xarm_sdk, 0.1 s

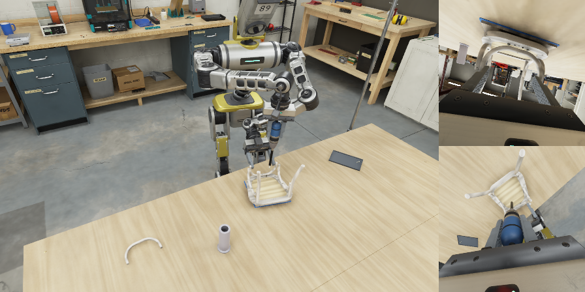R 531 -43 299, -1 0 -100, -34 -94 0, 35. L 461 -42 89, 91 2 -41, -4 100 -3, 91. Base. Camera 1345 -470 907, -77 20 -60, 24 97 2
right.set_servo_cartesian([530.7, -42.9, 298.9, 179.8, 0.4, -20.1])
right.set_gripper_position(267)
left.set_servo_cartesian([461.3, -42.2, 89.1, -175.2, 65.8, -173.5])
left.set_gripper_position(700)
base.move(0.0, 0.0, 0.0)

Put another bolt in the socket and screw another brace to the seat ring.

right.set_servo_cartesian([530.2, -42.9, 299.2, 179.8, 0.4, -20.1])
right.set_gripper_position(192)
left.set_servo_cartesian([460.7, -43.0, 86.1, -175.2, 65.8, -173.6])
left.set_gripper_position(760)
